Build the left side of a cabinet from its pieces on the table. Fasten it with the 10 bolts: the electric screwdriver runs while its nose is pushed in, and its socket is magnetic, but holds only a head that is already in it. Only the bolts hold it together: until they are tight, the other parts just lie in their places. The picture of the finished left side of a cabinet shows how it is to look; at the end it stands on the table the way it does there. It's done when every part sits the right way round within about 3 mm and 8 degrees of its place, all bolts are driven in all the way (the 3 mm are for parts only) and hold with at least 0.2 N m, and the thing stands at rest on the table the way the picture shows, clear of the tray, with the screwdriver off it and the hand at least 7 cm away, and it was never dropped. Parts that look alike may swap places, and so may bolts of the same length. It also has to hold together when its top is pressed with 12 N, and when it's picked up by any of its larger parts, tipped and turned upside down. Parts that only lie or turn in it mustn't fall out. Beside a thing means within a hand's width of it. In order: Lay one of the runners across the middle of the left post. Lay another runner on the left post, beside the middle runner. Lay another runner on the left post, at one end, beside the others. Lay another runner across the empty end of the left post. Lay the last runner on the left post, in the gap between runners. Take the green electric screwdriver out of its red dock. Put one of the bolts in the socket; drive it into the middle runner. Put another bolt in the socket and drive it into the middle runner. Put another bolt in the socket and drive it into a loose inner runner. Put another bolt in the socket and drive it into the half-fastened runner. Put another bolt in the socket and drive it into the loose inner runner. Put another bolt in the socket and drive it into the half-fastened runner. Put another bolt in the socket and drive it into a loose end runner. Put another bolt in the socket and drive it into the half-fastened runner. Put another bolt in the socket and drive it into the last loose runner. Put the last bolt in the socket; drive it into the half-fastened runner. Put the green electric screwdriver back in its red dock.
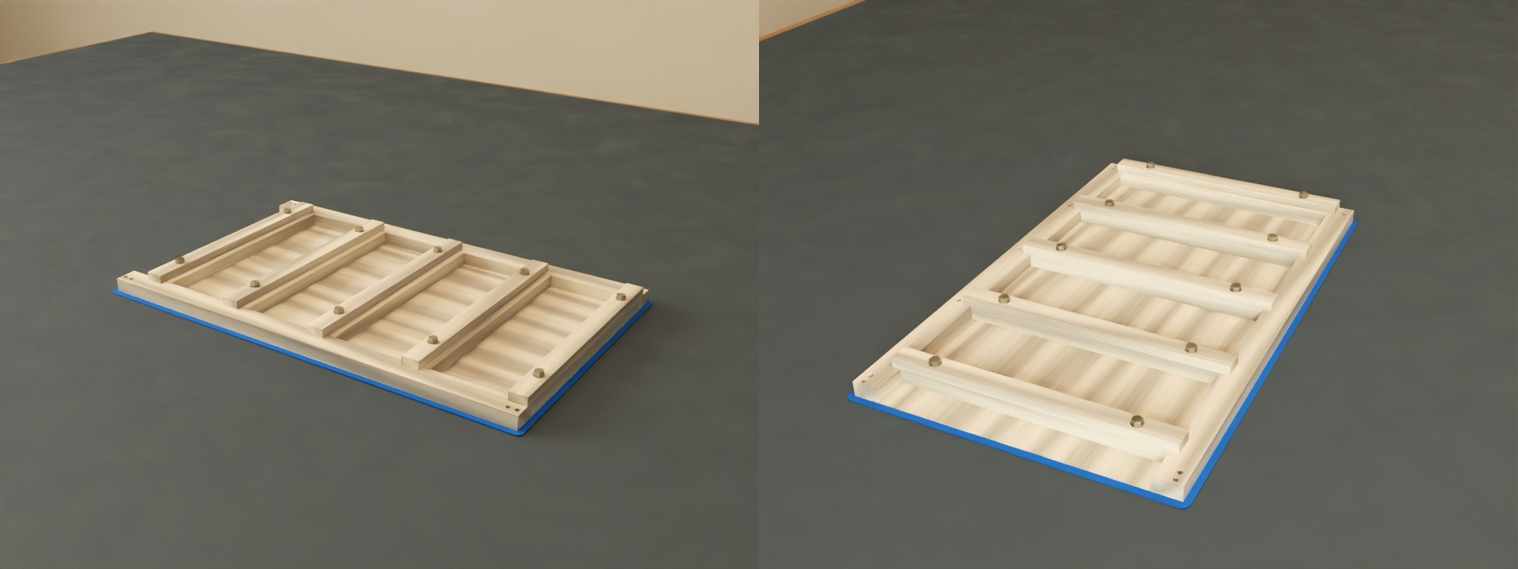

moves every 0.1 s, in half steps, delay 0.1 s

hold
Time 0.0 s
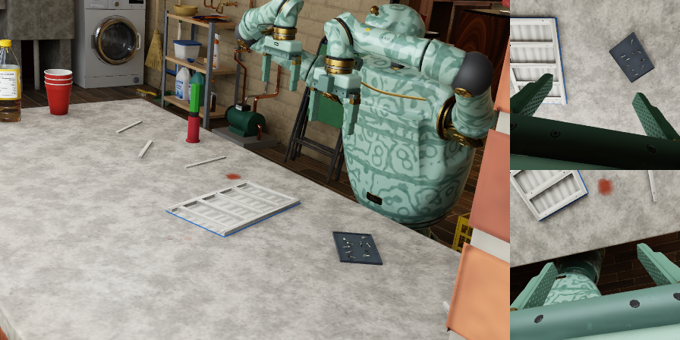C520 R528593691500600501440499580110e504567753 L554598609499600499562500422110e619554577

L502498500
hold
R502498502
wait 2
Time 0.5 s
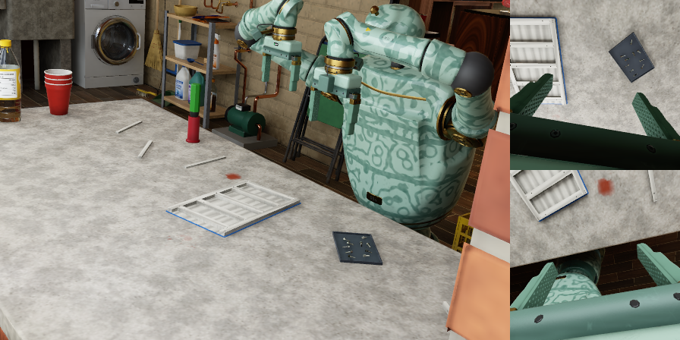C520 R528593691500600501440499580110e504567754 L554598609499600499562500422110e619554577

L500500502
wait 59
L500498500
L498500498498500502500
L494500496496500506500
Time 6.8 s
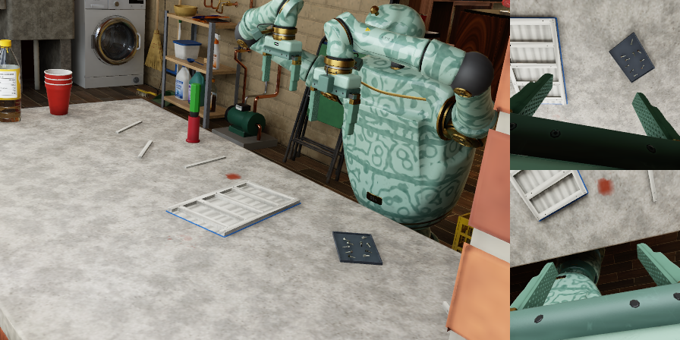C520 R528593691500600501440499580110e504567754 L554598609499600498562500422110e619554577

L490500495497500510500
L486500493495500512500e506498500
L481500489493500514500
L475498487491500518500e506496498
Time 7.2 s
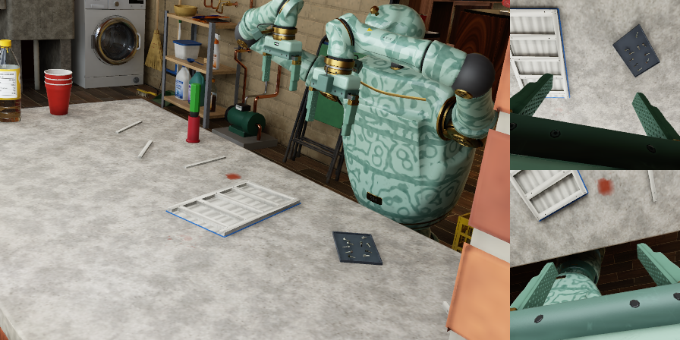C520 R528593691500600501440499580110e504567753 L551599608491599495562501422110e620555577

L471496487491500520500
L467494486489502525500e510498497
L459494482489504529500e512500497
L453486482488506533500e514500495
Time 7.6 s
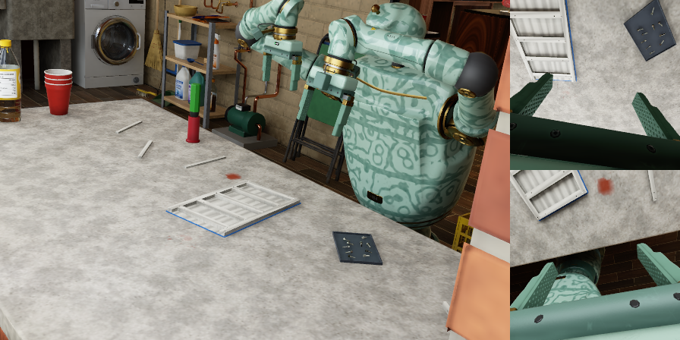C520 R528593691500600501440499580110e504567753 L544598604474596487561506421110e621554576

L453476484486508537500e514500493
L449468487486510541500e514502491
L443462487486514543500e514504491
L441454489484518545500e516506491
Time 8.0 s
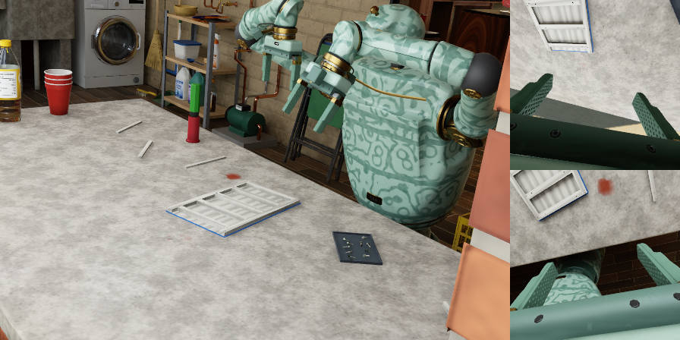C520 R528593691500600501440499580110e504567754 L532592601448583480552513416110e624555575

L444444495483522549500e517506489
R502498500 L448432503481526551500e517506489
L454422510477530553500e519508489
L459420518473534551500e517512489
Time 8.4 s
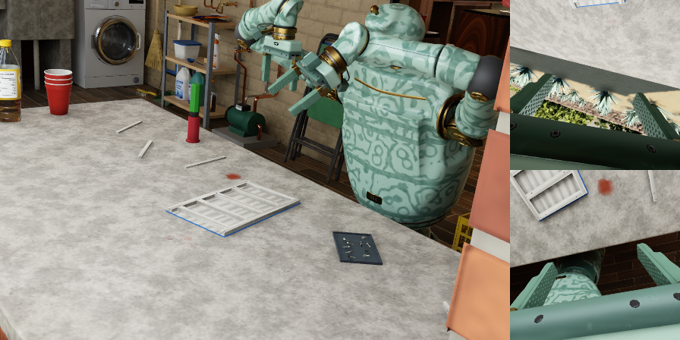C520 R528593691500600501440499580110e504567753 L520579600419556482531515406110e628556573

L469414530469538552500e519510487
L486412543467540552500e521510487
L503416558463544552500e521512487
L513428565456548548500e519516487
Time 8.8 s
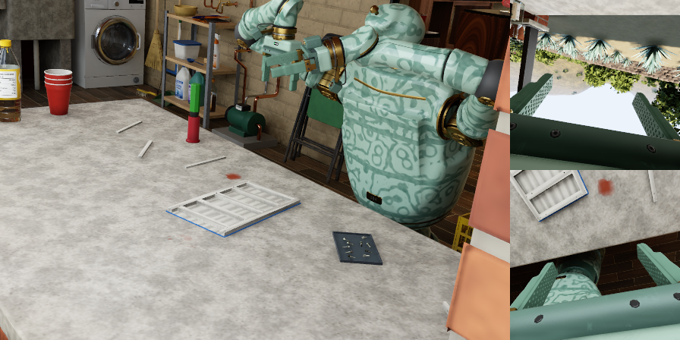C520 R528593691500600501440499580110e504567753 L515560608402518500500495400110e632557571

L526440575452550545500e519514487
L544456582448550543500e521514489
L559474587444552541500
L566498585442552537500
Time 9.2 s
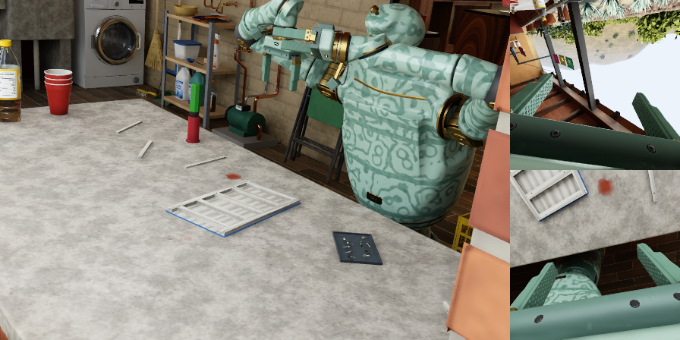C520 R528593691500600501440499580110e504567753 L522550625406493535472453416110e636560568

L574518580438552533500
L580538574435552527500e520506493
L583556560435550521500e516512491
L580578542433548515500
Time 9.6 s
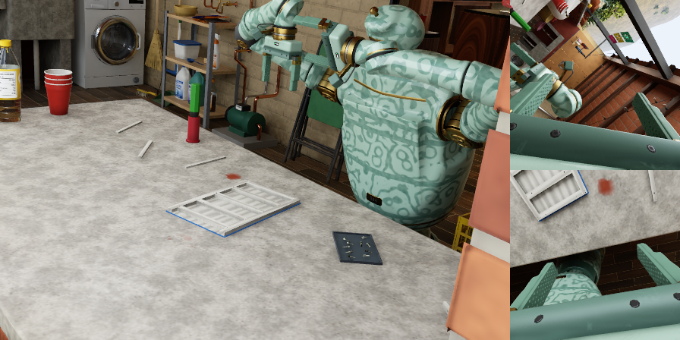C520 R528593691500600501440499580110e504567754 L539556641428501570463415463110e641562567

L577588522433546512500e512512493
L572592502432544506500e508514494
L563592481434536497500e506510496
L556586463438530493500e506506498
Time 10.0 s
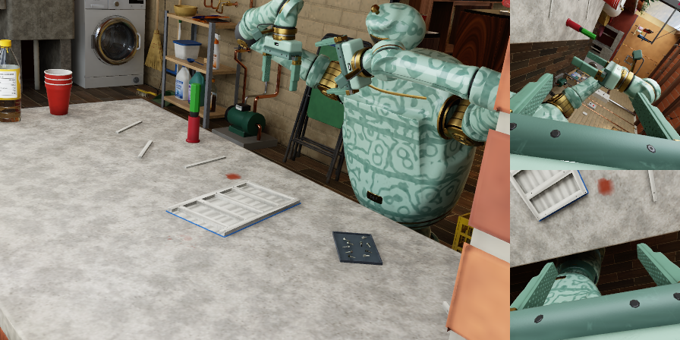C520 R528593691500600501440499580110e504567754 L555576644453537580466409522110e644565565

L551578449441526489500e506504498
L547572437443520487500e504504498
L540562430447514485500e504502498
L536550426451508483500e502502500
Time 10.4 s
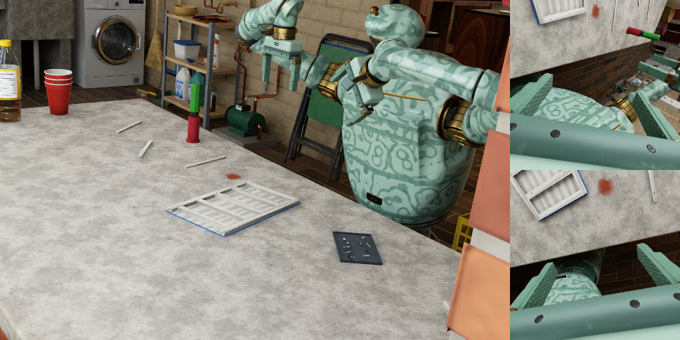C520 R528593691500600501440499580110e504567754 L565593631470572563466430564110e645566565

L534542424453504482500e502502500
L532534422457500482500e502504498
L534522426461496482500e504500498
L533516434467494484500e502502500
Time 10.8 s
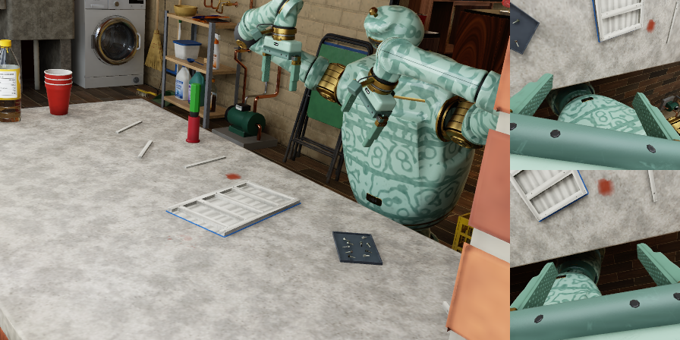C520 R528593691500600501440499580110e504566754 L573601614482591536460460582110e647567564

L529512440471492483500e502502500
L525508445473490483500e500502500
L526500453477490487500e500500500
L524498463481490489500e500502498
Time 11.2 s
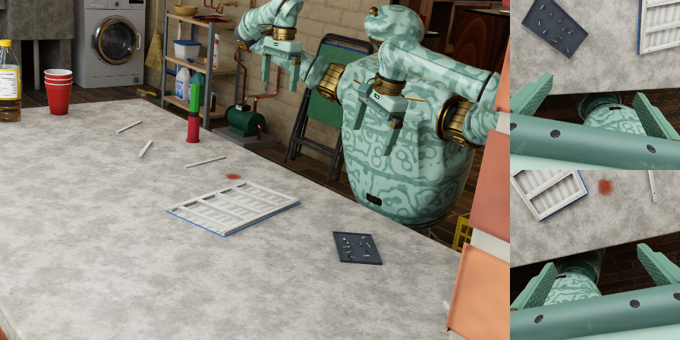C520 R528593691500600501440499580110e504567753 L579604601492598515451483585110e648568564

L520498467483490489500
L517500473487490491500e500500500
L513498479490492493500
L511496483492494494500e500504500
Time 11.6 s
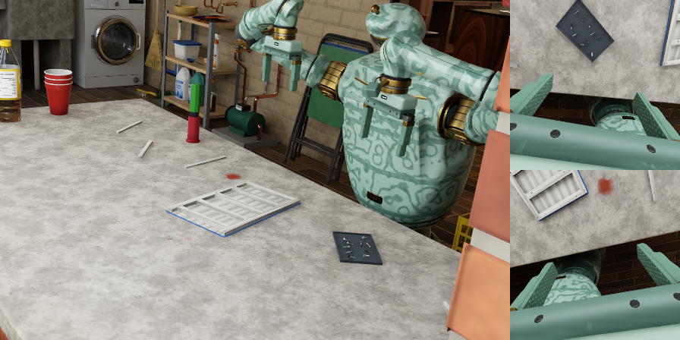C520 R528593691500600501440499580110e504567754 L584603594498600505444495583110e648568564

L509496489494496496500
L506498494498496498500
hold
hold
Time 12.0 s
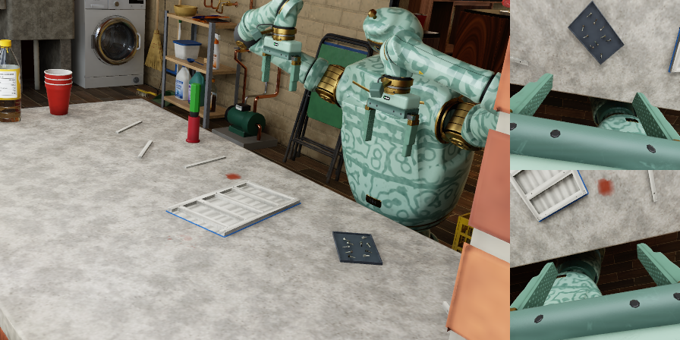C520 R528593691500600501440499580110e504568753 L585603592500600501441499581110e648569564

hold
hold
hold
hold
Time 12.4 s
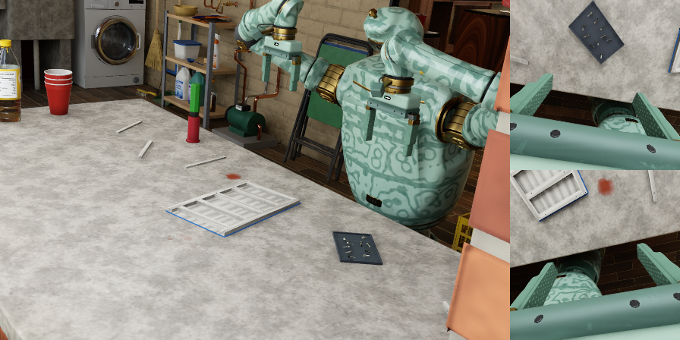C520 R528593691500600501440499580110e504568753 L585603592500600501441499581110e648569564

hold
hold
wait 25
R502496502 L502496502
R502484502e508482506 L502484502
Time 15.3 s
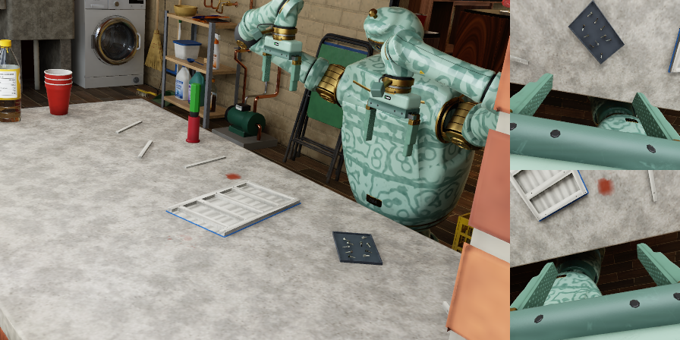C520 R528593691500600501440499580110e504567753 L585603592500600501441499581110e648568564

R504468504498500502500e517460511 L504468502498500500500
R506454504e521446513 L504454504
R504448504e521438513 L504446504
R500448500e521438511 L500448500
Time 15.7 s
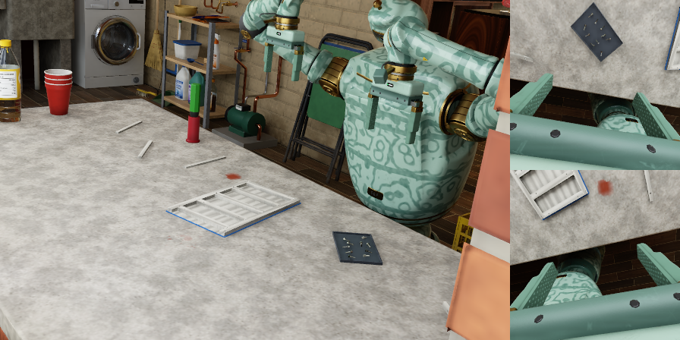C520 R529583692499600500440499580110e509556756 L586593593500600500441500581110e650559567

R498452498e516442507 L498454498e498466506
R498464498e512454505 L500464500
R498480498502500500500 L498480498
R498494500
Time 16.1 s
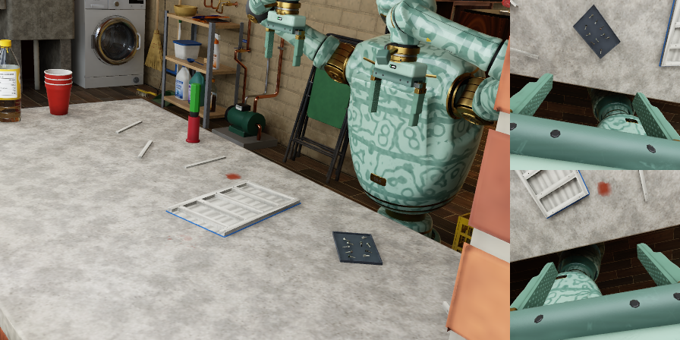C520 R529575691499600501440499580110e512546757 L586585592500600500441500581110e650552568

R498500498500500498500
hold
L502496502
hold
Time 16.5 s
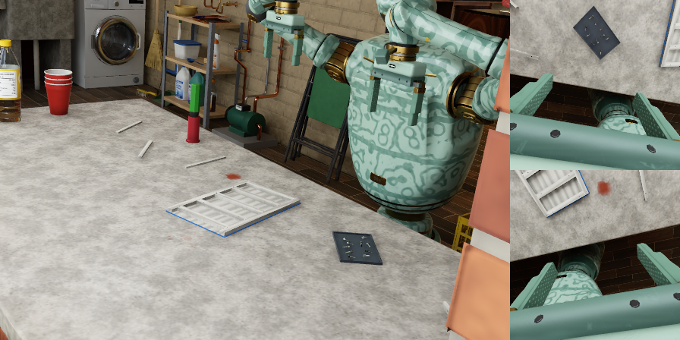C520 R528575691500600501440499580110e511547757 L585585592500600500441500581110e650552568

hold
hold
hold
hold
hold
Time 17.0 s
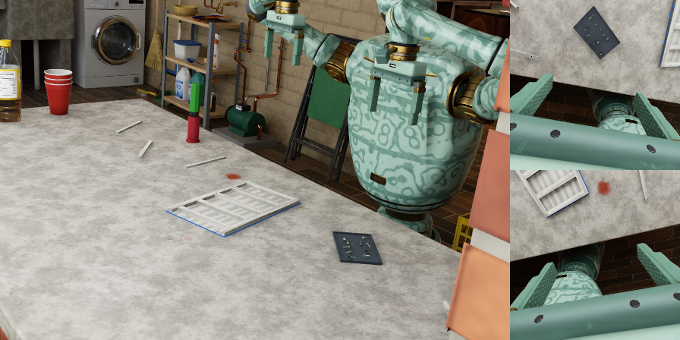C520 R528575691500600501440499580110e512547757 L585585592500600500441500581110e650552568

hold
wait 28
R496506502500506500500
R488518505500522500500
R476534509500542500494
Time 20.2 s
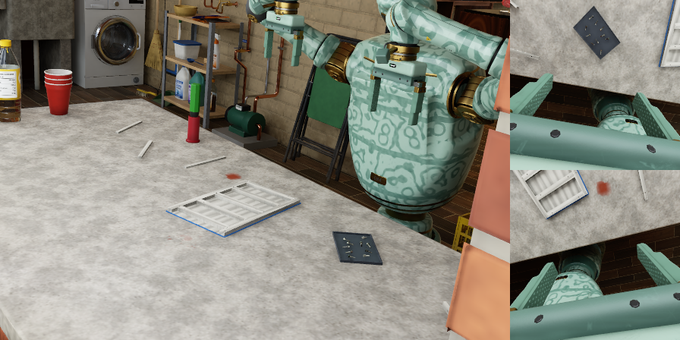C520 R527577691500600501446499584110e511548757 L585585592500600500441500581110e650552568

R463552516500564502500
R451566521500582502495
R445572521500592500500
R443574521500592500495
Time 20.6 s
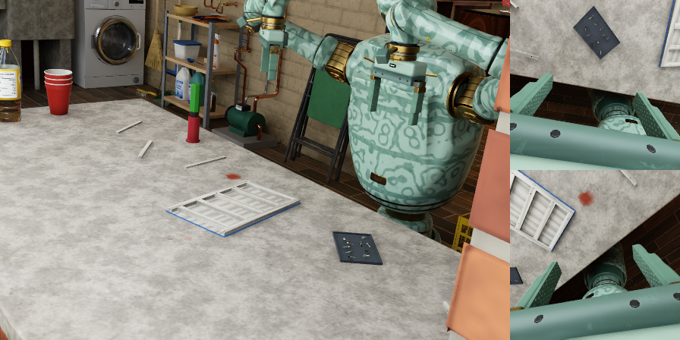C520 R516591694501600501503499600099e509558764 L585585592500600500441500581110e650552568

R441576519500594502500
R441576519500594502495
R443576519500594502500
R445576519500594502495
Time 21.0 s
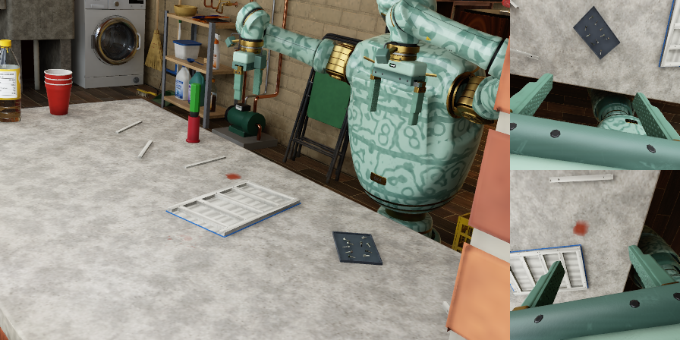C520 R503609698501600501569498573089e509569769 L585585592500600500441500581110e650552568

R445574521500594500500
R443572521500594502495
R441570523500594502500
R443570523500594502495
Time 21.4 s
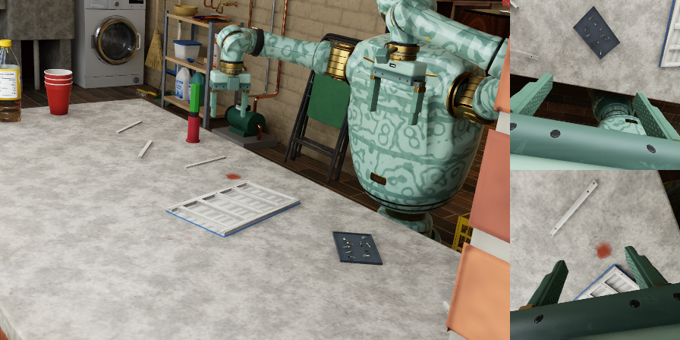C520 R489625703502600501600498508079e509578772 L585585592500600500441500581110e650552568

R441572521500594502500
R445568517498588502497
R453562514498576502500
R463550512500558502500
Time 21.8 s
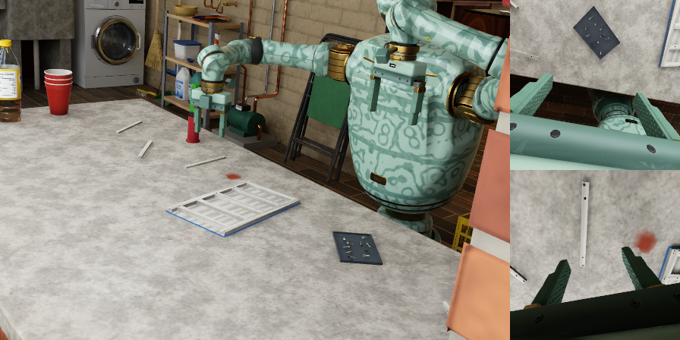C520 R477641708502600500583498445071e509584772 L585585592500600500441500581110e650552568

R478534507500536502500
R490520503500518502500
R496506500500506502500
R500500500500502502503
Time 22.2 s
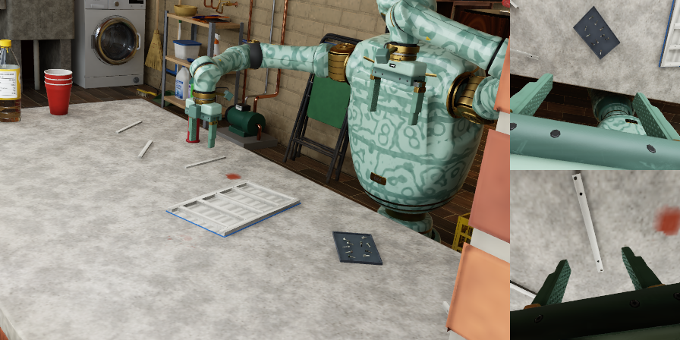C520 R474646709501600500572499431071e509587772 L585585592500600500441500581110e650552568

hold
R500498500498498500497
hold
R500498500500500500500
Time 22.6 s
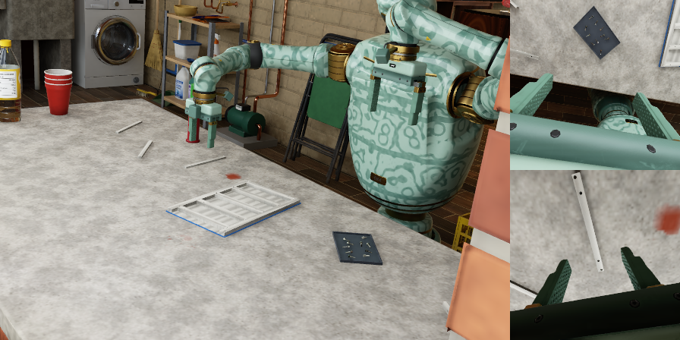C520 R474646709501600499572499431070e509587772 L585585592500600500441500581110e650552568

hold
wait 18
R502502500500500500488
R500512500
R498526500500500500476
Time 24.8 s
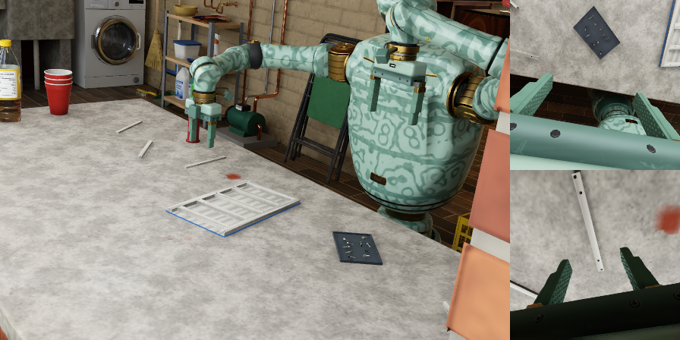C520 R474647709501600499572499431058e509587772 L585585592500600500441500581110e650552568

R498542498500498500500
R498550498500498500490
R498546500
R500536500
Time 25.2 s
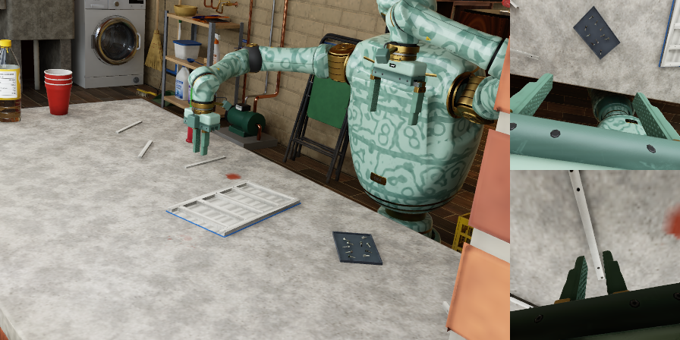C520 R473656709501600500573499431023e509591770 L585585592500600500441500581110e650552568

R502526500
R502518500
R500510500
hold
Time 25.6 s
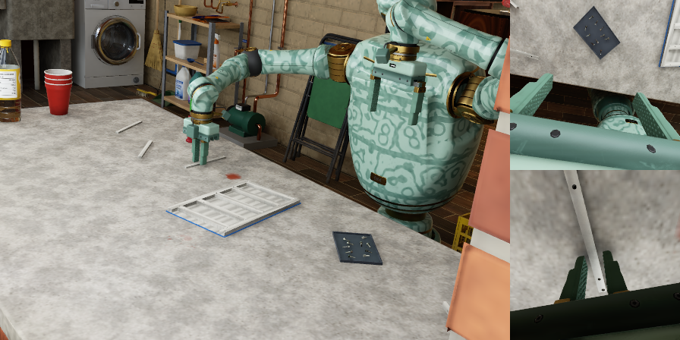C520 R473662708501600500573499431023e509593769 L585585592500600500441500581110e650552568

hold
R502498500500500500477
hold
hold
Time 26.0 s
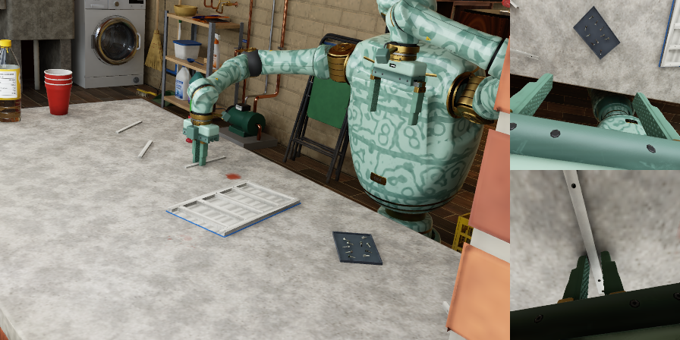C520 R473662708501600500573499431011e509593769 L585585592500600500441500581110e650552568

hold
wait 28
R500490500
R500476500
R508458492494494498500
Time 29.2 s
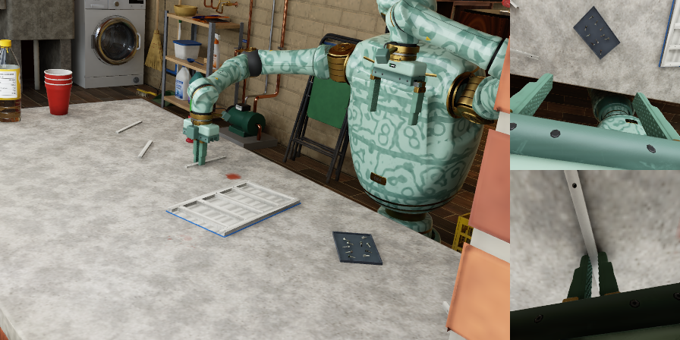C520 R473661708501600500573499431011e509592770 L585585592500600500441500581110e650552568

R525442475488486493500
R544440456479478485500
R557450441469470482500e500488506
R566456430461464480500
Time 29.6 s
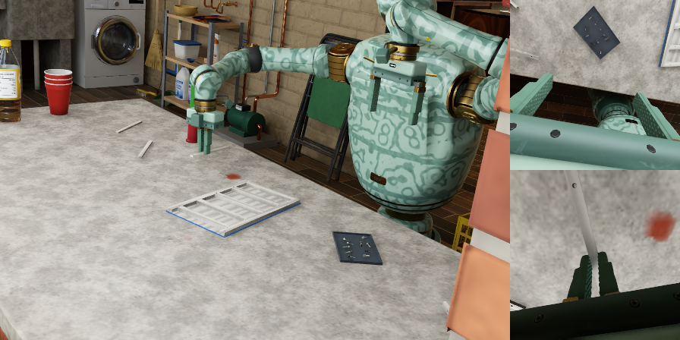C520 R480649701509599488580486442011e509589771 L585585592500600500441500581110e649552568

R570460426459462482500
R570460426457464484500 L496502506504506504496
R568458426453466486500 L489510515512514507500
R568456426451468489500 L477520525521524517491
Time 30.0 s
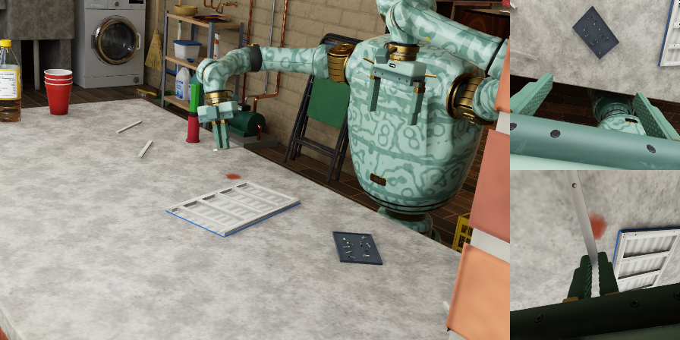C520 R495640685527589464589462475011e509590771 L585586593498600503444497583106e649554568

R570456424451468490500 L466530538528538529500
R568456424450470493500 L460538546532548538490
R566454428448472493500 L455540550534550546500
R566454430446476495500 L453540551533550552489
